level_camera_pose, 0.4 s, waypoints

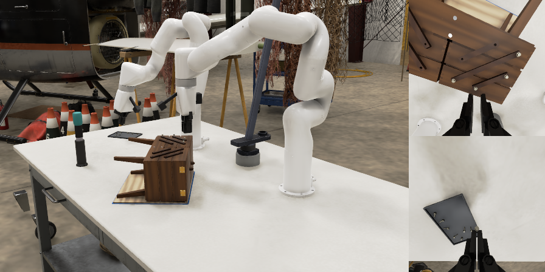R -414 536 2193, -21 98 2, -63 -11 -77, 2. L -72 427 1638, -1 100 0, -33 0 95, 12. Camera 635, 0 27 96, 100 2 0
R397634798479598502437489423002 L482607660499600500467500595012

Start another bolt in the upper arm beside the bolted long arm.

R406623779501597476429484432000 L479602663499600500409499541012
